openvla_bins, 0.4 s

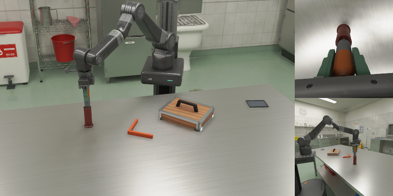R -306 -4 1784, 0 88 47, 3 -47 88, 30. Base. Camera 1005, 1 -88 -47

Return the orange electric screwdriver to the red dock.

127 130 129 128 128 128 0 128 128 128
